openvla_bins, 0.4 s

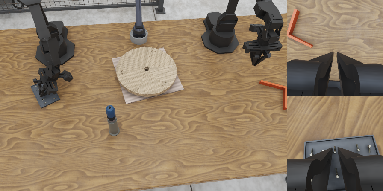R -488 -7 1144, -49 68 55, -51 -73 45, 10. L 487 -144 1047, -1 62 78, -99 8 -7, 6. Camera 1744, 2 -55 -84

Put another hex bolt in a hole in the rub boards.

127 128 129 129 128 128 39 128 128 128 128 128 128 24
